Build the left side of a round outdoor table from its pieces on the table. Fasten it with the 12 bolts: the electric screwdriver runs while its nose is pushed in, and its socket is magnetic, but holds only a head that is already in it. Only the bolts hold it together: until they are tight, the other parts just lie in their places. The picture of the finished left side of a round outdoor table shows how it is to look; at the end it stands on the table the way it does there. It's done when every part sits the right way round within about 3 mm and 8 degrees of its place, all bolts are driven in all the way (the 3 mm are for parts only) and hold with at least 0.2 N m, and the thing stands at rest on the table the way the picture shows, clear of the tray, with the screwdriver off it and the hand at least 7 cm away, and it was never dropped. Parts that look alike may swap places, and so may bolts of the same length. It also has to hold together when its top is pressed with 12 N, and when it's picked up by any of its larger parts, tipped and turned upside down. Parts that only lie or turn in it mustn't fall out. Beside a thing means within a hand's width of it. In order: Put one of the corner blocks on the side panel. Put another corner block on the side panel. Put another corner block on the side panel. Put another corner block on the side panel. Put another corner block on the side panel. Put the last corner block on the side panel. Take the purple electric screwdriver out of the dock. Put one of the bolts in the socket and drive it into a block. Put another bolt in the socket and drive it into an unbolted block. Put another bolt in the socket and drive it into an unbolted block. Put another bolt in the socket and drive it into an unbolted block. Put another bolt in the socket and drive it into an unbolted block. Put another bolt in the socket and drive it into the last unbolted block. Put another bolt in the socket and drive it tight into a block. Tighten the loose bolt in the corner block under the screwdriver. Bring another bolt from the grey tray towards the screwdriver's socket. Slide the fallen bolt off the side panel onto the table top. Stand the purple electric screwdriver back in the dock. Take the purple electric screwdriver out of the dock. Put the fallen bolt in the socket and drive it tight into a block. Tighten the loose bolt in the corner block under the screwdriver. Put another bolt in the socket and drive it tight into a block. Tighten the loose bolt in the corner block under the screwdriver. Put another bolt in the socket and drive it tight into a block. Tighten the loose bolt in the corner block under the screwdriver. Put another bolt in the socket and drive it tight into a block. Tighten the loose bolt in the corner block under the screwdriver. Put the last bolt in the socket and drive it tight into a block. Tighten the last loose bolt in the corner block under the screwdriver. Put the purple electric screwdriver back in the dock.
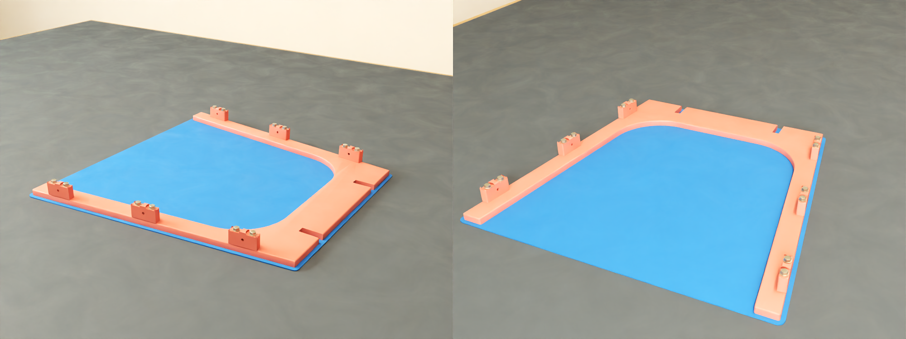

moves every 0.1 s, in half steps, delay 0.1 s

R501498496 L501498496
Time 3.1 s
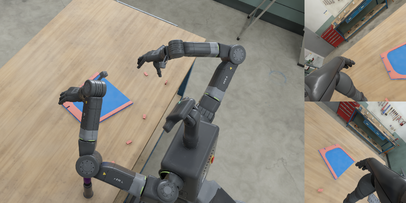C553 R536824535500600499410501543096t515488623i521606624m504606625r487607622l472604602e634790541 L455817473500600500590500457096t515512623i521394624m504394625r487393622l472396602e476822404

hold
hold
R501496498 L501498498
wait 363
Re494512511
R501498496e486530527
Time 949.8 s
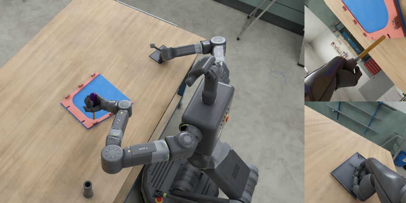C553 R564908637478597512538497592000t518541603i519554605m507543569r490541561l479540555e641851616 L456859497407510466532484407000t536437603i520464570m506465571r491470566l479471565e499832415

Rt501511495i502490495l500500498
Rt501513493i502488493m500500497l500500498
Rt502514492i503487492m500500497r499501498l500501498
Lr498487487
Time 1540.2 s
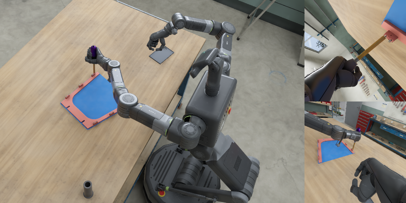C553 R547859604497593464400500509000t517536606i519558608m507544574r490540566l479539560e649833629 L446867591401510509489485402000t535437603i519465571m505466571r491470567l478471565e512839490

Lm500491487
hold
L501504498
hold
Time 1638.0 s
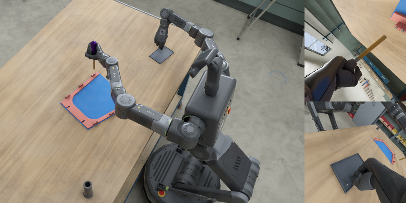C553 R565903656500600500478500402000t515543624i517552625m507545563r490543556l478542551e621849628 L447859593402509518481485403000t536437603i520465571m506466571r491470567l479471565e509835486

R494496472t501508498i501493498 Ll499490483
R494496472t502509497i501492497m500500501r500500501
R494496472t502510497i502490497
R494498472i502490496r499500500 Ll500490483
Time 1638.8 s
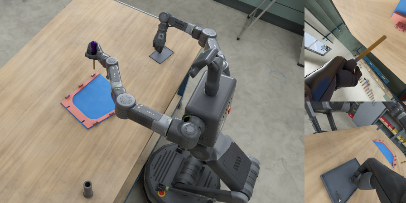C553 R563902647500600500479500402000t514544624i517551625m507545563r490543556l478542551e627849629 L447859593402509518481485403000t536437603i520465571m506466571r491470567l479471565e509835486

R495498478
R495498483 Ll500490482
R498498490
hold
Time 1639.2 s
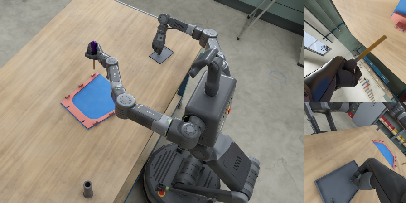C553 R561903643500600500478500402000t514545624i517551625m507545563r490543556l478542551e628849629 L447859593402509518481485403000t536437603i520465571m506466571r491470567l479471565e509835486

R501498496
hold
Lm499491487
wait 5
R500492497
R500480497
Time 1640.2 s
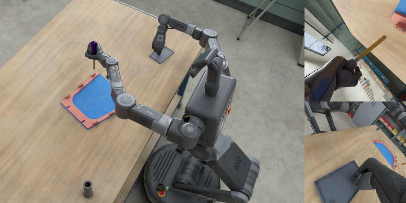C553 R561903642500600500479500402000t514545624i517551625m507545563r490543556l478542551e628849629 L447859593402509518481485403000t536437603i520465571m505466571r491470567l479471565e509835486

R503470503500506500500
R509464518500516500500
R515470533500528500500 Lm500490488
R519480544500536500500
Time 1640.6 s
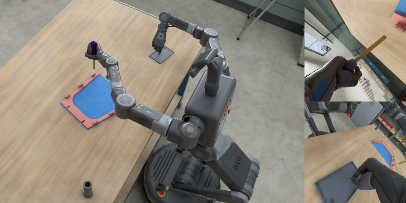C553 R562898644500600500474500403000t514545624i517551625m507545563r490543556l478542551e629848629 L447859593402509518481485403000t536437603i520465571m505466571r491470567l479471565e509835486

R520490548500538500500
R520494548500540500500
R519496544502538501500 Lr498489486
R518496538502534501500
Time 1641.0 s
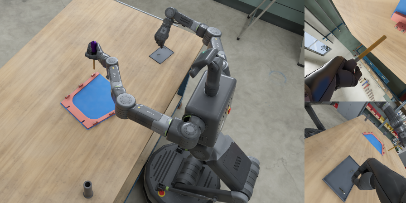C553 R565896652501600499454500411000t514545624i517551625m507545563r490543556l478542551e633846629 L447859593402509518481485403000t536437603i520465571m505466571r491470567l479471565e509835486

R516496531500526500500e512490502
R511496522500518500500
R506496512502512501500
hold
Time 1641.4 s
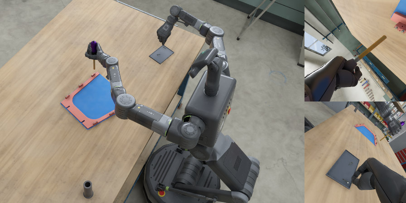C553 R568896660500600499436500423000t514545624i517551625m507545563r490543556l478542551e637844630 L447859593402509518481485403000t536437603i520465571m505466571r491470567l479471565e509836486

R503496500500504500500
hold
hold
Lr499489487
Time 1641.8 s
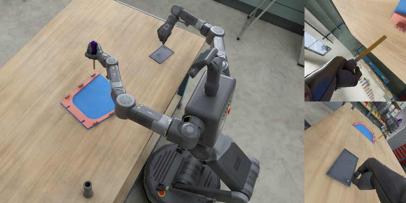C553 R568896661500600499432500427000t514545624i517551625m507545563r490543556l478542551e637844630 L447859593402509518481485403000t536437603i520465571m505466571r491470567l479471565e509835486

hold
Lm500491487
hold
hold
Lr499489486
hold
hold
hold
hold
hold
Ll499490482
hold
hold
hold
hold
Ll500490482
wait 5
Li502492485
hold
hold
hold
hold
Lm500490488
R504498495
R506504492
R509510489
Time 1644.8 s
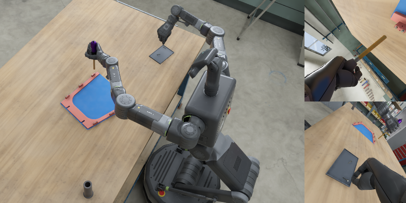C553 R568896661500600499432500426000t514545624i517551625m507545563r490543556l478542551e638844630 L447859593402509518481485403000t536437603i520465571m506466571r491470567l479471565e509835486

R512514489
R513514490
R510510490 Li501491486
R508506491
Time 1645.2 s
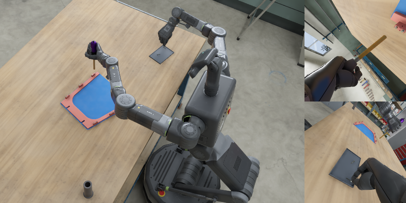C553 R570899660500600499432500426000t514545624i517551625m507545563r490543556l478542551e640845629 L447859593402509518481485403000t536437603i520465571m506466571r491470567l479471565e509836486

hold
R502500494
hold
Ll500490482
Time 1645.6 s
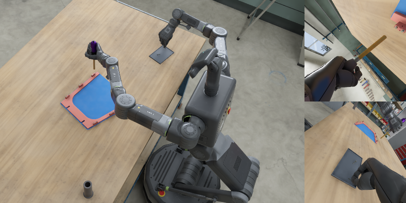C553 R571900659500600499432500426000t514545624i517551625m507545563r490543556l478542551e642845629 L447859593402509518481485403000t536437603i520465571m506466571r491470567l479471565e509836486

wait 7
R503500500 Lm499491487
R504502501 Lr499489485
R504504498
R503504497
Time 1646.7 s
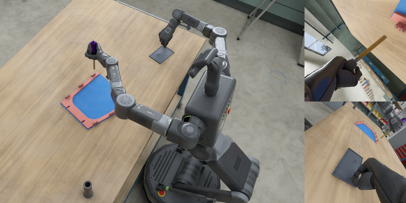C553 R571901659500600499432500426000t514545624i517551625m507545563r490543556l478542551e642845629 L447859593402509518481485403000t536437603i520465571m505466571r491470567l479471565e509836486

hold
R500500497
R500500497
hold
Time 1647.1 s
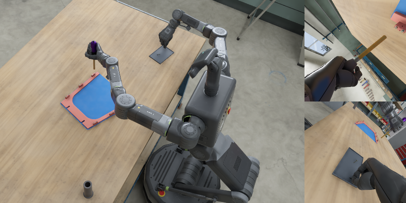C553 R571902659500600499432500426000t514545624i517551625m507545563r490543556l478542551e642845629 L447859593402509518481485403000t536437603i520465571m505466571r491470567l479471565e509836486

R503500497
hold
Li501491486m500490488
hold
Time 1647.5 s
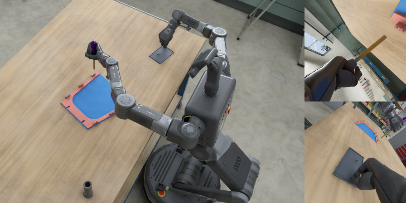C553 R571903659500600499432500426000t514545624i517551625m507545563r490543556l478542551e642845629 L447859593402509518481485403000t536437603i520465571m505466571r491470567l479471565e509836486

Lr498489486
hold
hold
hold
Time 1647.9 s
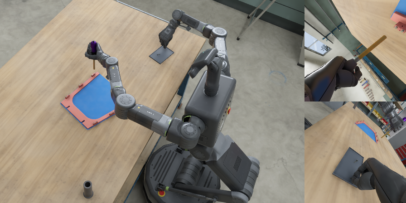C553 R571903659500600499432500426000t514545624i517551625m507545563r490543556l478542551e642845629 L447859593402509518481485403000t536437603i520465571m505466571r491470567l479471565e509836486

R498498496 Lr499489486
R493498489
R488496483
R488496480
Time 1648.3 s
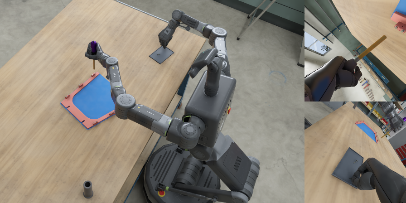C553 R570903658500600499432500426000t514545624i517551625m507545562r490543556l478542551e641845629 L447859593402509518481485403000t536437603i520465571m505466571r491470567l479471565e509836486

R488496480
R486496479
R485496480
R488496483
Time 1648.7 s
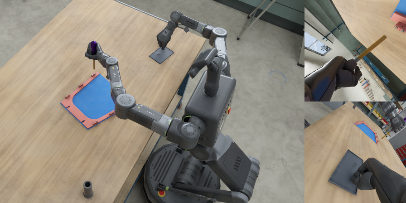C553 R568902655501600499432500426000t514545624i517551625m507545562r490543556l478542551e642845629 L447859593402509518481485403000t536437603i520465571m505466571r491470567l479471565e509836486

R493496487
R498496490
R498498493
hold
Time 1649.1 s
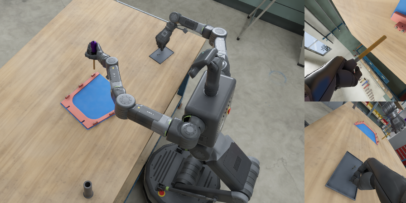C553 R566902653501600499432500426000t514545624i517551625m507545562r490543556l478542551e642846629 L447859593402509518481485403000t536437603i520465571m505466571r491470567l479471565e509836486

hold
hold
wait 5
R501494498
R501486498
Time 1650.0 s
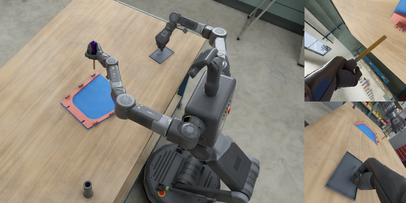C553 R566903653500600499432500426000t514545624i517551625m507545562r490543556l478542551e642846629 L447859593402509518481485403000t536437603i520465571m505466571r491470567l479471565e509836486

R501476498
R501470496
R501472496
R503478497
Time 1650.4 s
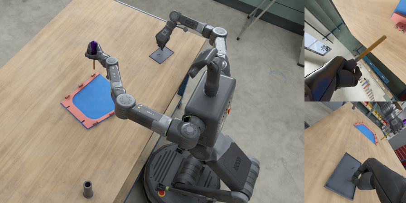C553 R566899653500600499432500426000t514545624i517551625m507545562r490543556l478542551e642845629 L447859593402509518481485403000t536437603i520465571m505466571r491470567l479471565e509836486

R503484497
R503488497
hold
hold
